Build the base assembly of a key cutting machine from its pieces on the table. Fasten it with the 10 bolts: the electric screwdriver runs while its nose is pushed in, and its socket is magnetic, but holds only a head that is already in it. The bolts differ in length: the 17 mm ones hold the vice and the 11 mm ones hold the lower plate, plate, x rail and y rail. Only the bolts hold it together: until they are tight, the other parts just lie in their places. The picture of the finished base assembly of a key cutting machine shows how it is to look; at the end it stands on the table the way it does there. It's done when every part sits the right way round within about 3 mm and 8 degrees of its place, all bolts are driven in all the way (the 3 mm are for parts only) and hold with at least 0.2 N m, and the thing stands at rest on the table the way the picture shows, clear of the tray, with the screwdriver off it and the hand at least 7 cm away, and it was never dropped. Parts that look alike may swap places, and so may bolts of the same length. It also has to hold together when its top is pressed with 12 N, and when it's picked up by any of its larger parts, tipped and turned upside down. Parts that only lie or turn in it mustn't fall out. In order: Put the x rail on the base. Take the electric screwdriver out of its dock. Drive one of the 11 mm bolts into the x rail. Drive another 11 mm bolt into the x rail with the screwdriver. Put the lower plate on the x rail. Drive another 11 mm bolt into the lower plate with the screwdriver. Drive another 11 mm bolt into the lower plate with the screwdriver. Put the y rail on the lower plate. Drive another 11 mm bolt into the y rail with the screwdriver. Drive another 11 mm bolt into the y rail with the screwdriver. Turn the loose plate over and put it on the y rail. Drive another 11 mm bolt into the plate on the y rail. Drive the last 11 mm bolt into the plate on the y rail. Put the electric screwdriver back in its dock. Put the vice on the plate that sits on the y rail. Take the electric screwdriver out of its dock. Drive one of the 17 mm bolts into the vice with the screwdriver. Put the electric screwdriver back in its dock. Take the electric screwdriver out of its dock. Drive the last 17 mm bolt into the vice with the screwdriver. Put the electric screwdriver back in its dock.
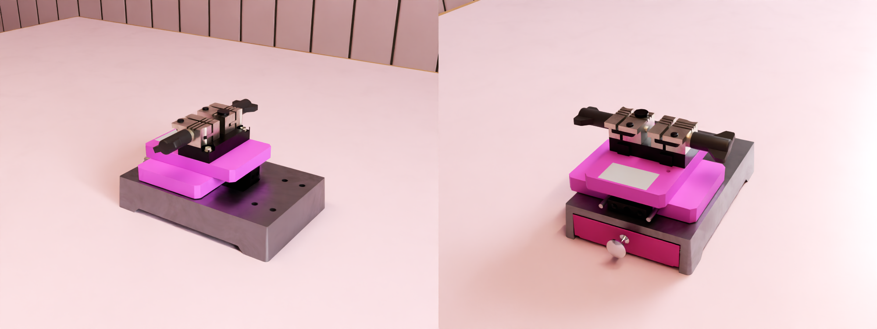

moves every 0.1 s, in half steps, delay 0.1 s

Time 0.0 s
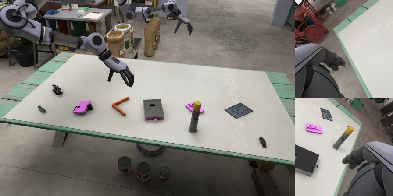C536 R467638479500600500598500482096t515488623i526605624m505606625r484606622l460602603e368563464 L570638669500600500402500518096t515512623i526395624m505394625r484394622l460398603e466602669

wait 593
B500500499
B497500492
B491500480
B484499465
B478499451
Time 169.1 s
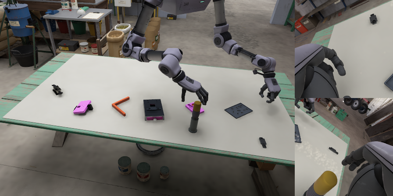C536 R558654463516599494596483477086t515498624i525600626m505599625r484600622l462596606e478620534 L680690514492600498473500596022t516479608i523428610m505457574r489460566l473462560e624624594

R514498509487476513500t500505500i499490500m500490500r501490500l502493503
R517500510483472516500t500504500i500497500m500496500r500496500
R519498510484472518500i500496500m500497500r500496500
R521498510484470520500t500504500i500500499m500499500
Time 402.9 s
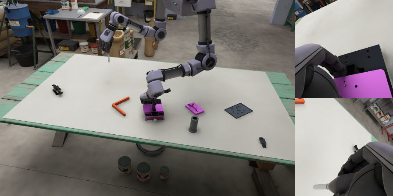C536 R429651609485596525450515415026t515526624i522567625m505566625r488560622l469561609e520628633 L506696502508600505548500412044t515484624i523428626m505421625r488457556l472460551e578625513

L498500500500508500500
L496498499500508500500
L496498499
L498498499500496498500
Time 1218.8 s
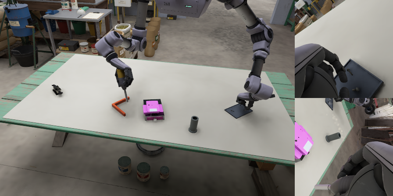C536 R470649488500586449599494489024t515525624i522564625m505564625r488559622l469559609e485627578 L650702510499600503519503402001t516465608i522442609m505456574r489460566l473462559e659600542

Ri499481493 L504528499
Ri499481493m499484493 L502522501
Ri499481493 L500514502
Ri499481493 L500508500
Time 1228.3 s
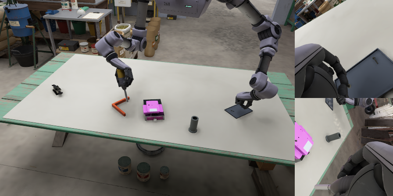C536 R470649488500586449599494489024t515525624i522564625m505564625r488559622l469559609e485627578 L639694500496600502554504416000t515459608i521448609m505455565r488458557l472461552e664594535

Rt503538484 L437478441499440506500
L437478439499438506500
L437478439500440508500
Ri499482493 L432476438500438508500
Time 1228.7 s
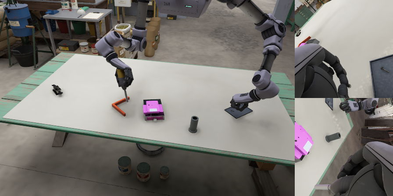C536 R470649488500586449599494489024t514525624i522564625m505564625r488559622l469559609e485627578 L626689487493600500585506447000t515459608i521448609m505455565r488458557l472461552e666590530

Ri499482493 L433476440502440508500
Ri499482493 L433476440502440508500
L432474438502438508500
L433474440502438508500
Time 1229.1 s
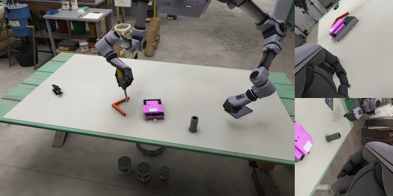C536 R470649488500586449599494489024t514525624i522564625m505564625r488559622l469559609e485627578 L611684474489599498599511489000t515459608i521449609m505455565r488458557l472461552e666590528

L435476439502440508500
L440478446502448508500
L451482456500458508500
L466488469499470504500
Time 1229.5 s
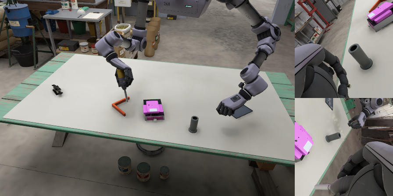C536 R470649488500586449599494489024t514525624i522564625m505564625r488559622l469559609e485627578 L598679462485599495594516530000t515459608i521449609m505455565r488458557l472461552e662596532

L481492480499482502500
L492496492
Rt504538484
hold
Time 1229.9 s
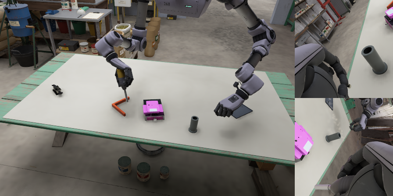C536 R470649488500586449599494489024t514525624i522564625m505564625r488559622l469559609e485627578 L595677458484598493590517540000t515459608i521449609m505455565r488458557l472461552e659600535

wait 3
B500499501
B499497508
B498492518
B497487530
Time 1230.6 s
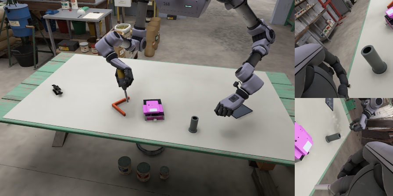C536 R470649487500586449599494490024t514525624i522564625m505564625r488559622l469559609e485627578 L596677459484598492589518541000t515459608i521449609m505455565r488458557l472461552e658600536

B496482541
B495478551
B494475559
B494471566
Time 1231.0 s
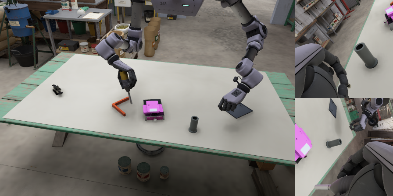C536 R476649482507586449600494504024t514525624i522564625m505564625r488559622l469559609e478627575 L603677472485598491583518553000t515459608i521449609m505455565r488458557l472461552e656600553

B494469571
B494467575
B493466578
B493467577
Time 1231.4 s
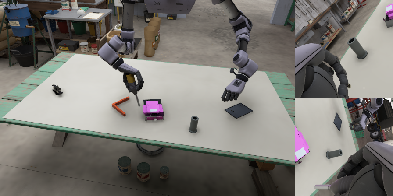C536 R485649476518586452597494525024t514525624i522564625m505564625r488559622l469559609e468627567 L612677494488598488570518570000t515459608i521449609m505455565r488458557l472461552e646600584

B493467578
B494468573
B494470568
Ri499482494 B495473563
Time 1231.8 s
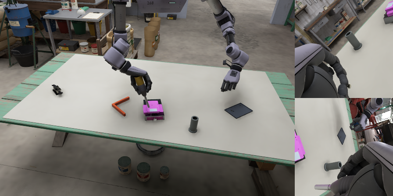C536 R497649473528586457588494547024t514525624i522564625m505564625r488559622l469559609e459627557 L616677519491598485552518584000t515459608i521449609m505455565r488458557l472461552e629600615

Ri499482494 B495477554
B496481545
Ri499482493 B497485534
Ri499482493 B497490524
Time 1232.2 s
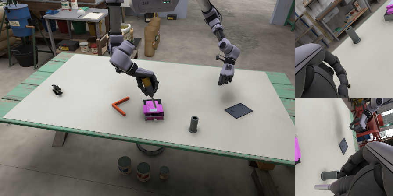C536 R505649472535586462580494560024t515525624i522564625m505564625r488559622l469559609e454627549 L616678535493598484538518591000t515459608i521449609m505455565r488458557l472461552e612600634

Ri499482493 B498495512
Ri499482493 B498498507
Ri499482493 B496498511
B492495522
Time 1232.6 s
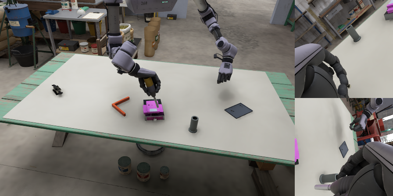C536 R507649472536586464578494563024t514525624i522564625m505564625r488559622l469559609e453627546 L615677540494598483535518592000t515459608i521449609m505455565r488458557l472461552e606600639

B487492535
B482489546
B479486554
B476484563
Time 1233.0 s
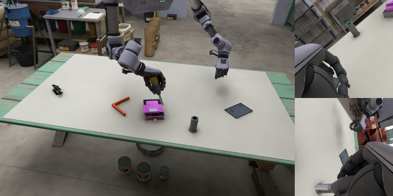C536 R514649477540586468570494571024t514525624i522564625m505564625r488559622l469559609e453627545 L614677557496598483524518595000t515459608i521449609m505455565r488458557l472461552e596600652

B474482571
B472481575
B472481577
B471480579
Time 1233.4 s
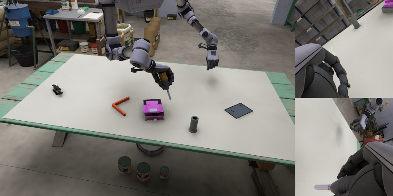C536 R526649490546586477553494584024t514525624i522564625m505564625r488559622l469559609e451627543 L607677589499598482504518598000t515459608i521449609m505455565r488458557l472461552e570600677

B472480577
B473481574
B474482572
Ri499482494 B476485564
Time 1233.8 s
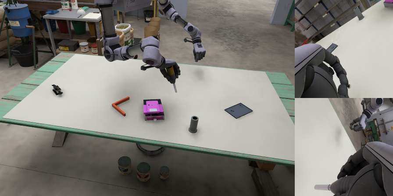C536 R535649506550586488533494594024t514525624i522564625m505564625r488559622l469559609e450627541 L591677621503598483481518597000t515459608i521449609m505455565r488458557l472461552e535600698

Ri499482494 B478486557
B481488549
Ri499482493 B486491539
Ri499482493 B490494527
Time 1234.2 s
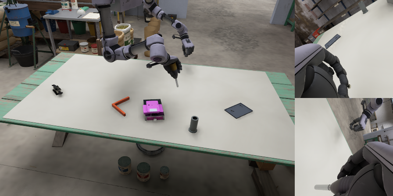C536 R539649518551586497517494598024t515525624i522564625m505564625r488559622l469559609e450627539 L575678641506598483465518592000t515459608i521449609m505455565r488458557l472461552e505600709

Ri499482493 B494496516
Ri499482493
Ri499482493
Ri499482493
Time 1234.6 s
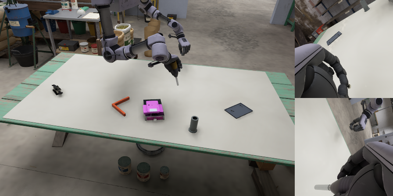C536 R540649521551586499513494599024t514525624i522564625m505564625r488559622l469559609e450627538 L571678646507598484462518591000t515459608i521449609m505455565r488458557l472461552e496600711

Ri499482493
Ri499482493
Ri499482493
Ri499482493
Ri499482493
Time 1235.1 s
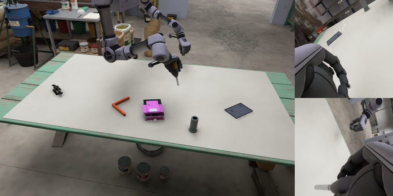C536 R540649521551586499513494599024t514525624i522564625m505564625r488559622l469559609e450627538 L571677646507598484462518591000t515459608i521449609m505455565r488458557l472461552e496600711

Ri499482493
Ri499482493
Ri499482493
Ri499482493
Ri499482493
Ri499482493
Ri499482493
Ri499482493
Ri499482493
R507502503503502497500i499482493 L503500493498498500500
R516506509509506494500i499482493 L506502482494496501500
R533516519516514488500i499482493 L512504462491492504500
R550524531524522480500i499482493 L518506445485486506500
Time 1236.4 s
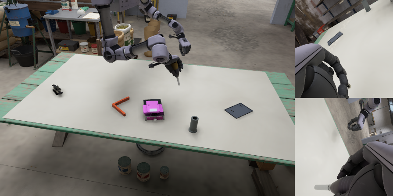C536 R542650522553585500515490598024t514525624i522564625m505564625r488559622l469559609e450627538 L572678644507598482460519590000t515459608i521449609m505455565r488458557l472461552e496602709

R565530542535526473500i499482493 L522506427479482509500
R575534548541528472500i499482493 L524508418476478510500
R582538551543528472500 L531508411474478510500
R581538547543526472500 L533510412476478512500
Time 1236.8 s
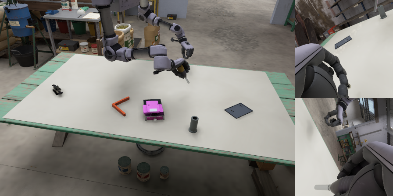C536 R556656531567573509528464589024t514525624i522564625m505564625r488559622l469559609e450628545 L576679629504595469448529580000t515459608i521449609m505455565r488458557l472461552e494614695

R573536539538520477500 L532510408475478514500
R562530529529516483500 L527508405475478516500
R548522520516510490500 L526508408475478516500
R536518514507504496500 L528508407475478516500
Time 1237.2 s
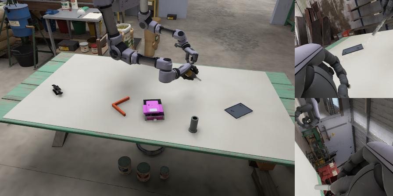C536 R572663540580558515532437571024t514525624i522564625m505564625r488559622l469559609e458627546 L583681608501588452432536564000t515459608i521449609m505455565r488458557l472461552e496623676

R524512505 L528510407475480518500
R515508501 L528512409475482518500
R508504500 L526512410476482520500
L528510409478482520500
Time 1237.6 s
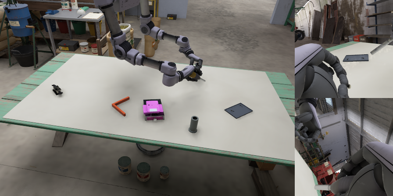C536 R578667542582556516532434568024t514525624i522564625m505564625r488559622l469559609e464625545 L589683588498577436419536546000t515459608i521449609m505455565r488458557l472461552e500627658

L528510409478484520500
L527510412478484521500
Ri499483494 L526508416478484521500
Ri499483494 L521506423482488519500
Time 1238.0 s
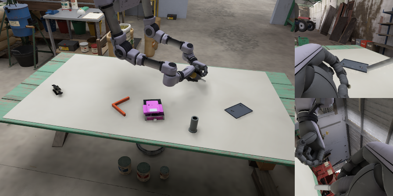C536 R578667542581556516532434568024t514525624i522564625m505564625r488559622l469559609e464625545 L595685568495564423409529530000t515459608i521449609m505455565r488458557l472461552e509626641

L516506445487492513500
L510506465492494510500
L505504485
L503502493
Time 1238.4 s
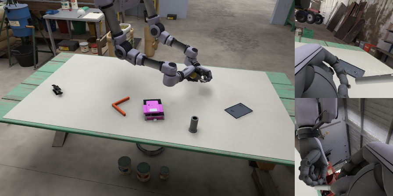C536 R579667542582556516532434568024t514525624i522564625m505564625r488559622l469559609e464625545 L598686554494554416404521520000t515459608i521449609m505455565r488458557l472461552e517623632

L501500498500500500500
hold
L500500500
hold
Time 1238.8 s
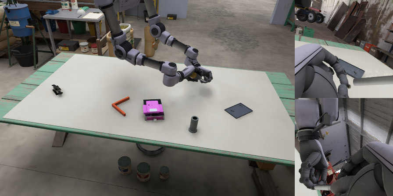C536 R578667542581556516532434568024t514525624i522564625m505564625r488559622l469559609e464625545 L598686553494554416404521520000t515459608i521449609m505455565r488458557l472461552e518622631

Rt503538484
hold
hold
hold
hold
hold
hold
hold
hold
hold
hold
hold
hold
hold
hold
hold
hold
hold
hold
hold
hold
hold
hold
hold
hold
hold
Rt504538484
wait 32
Lt502497498
hold
hold
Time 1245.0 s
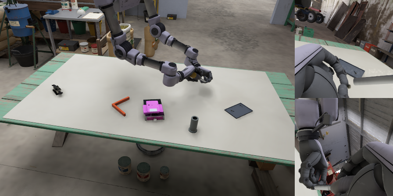C536 R578667542581556516532434568024t514525624i522564625m505564625r488559622l469559609e464625545 L598686554494554416404521520000t515459608i521449609m505455565r488458557l472461552e518622631

hold
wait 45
L500498500500498500500
L502498500500492500500
L501496498502488500500i500502499
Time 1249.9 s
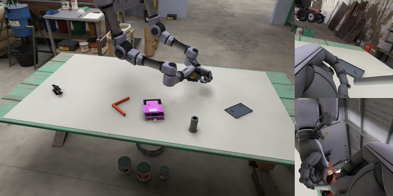C536 R578667542581556516532434568024t514525624i522564625m505564625r488559622l469559609e464625545 L598686554495554416404521519000t516459608i521449609m505455565r488458557l472461552e517623631

L500494498502486500500
L498492499502486500500
L498490499
Lt501497499
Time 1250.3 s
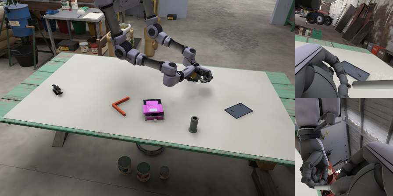C536 R578667542581556516532434568024t514525624i522564625m505564625r488559622l469559609e464625545 L599685553503555417403521511000t516459608i521449609m505455565r488458557l472461552e512624630

hold
hold
hold
Lt501497498
hold
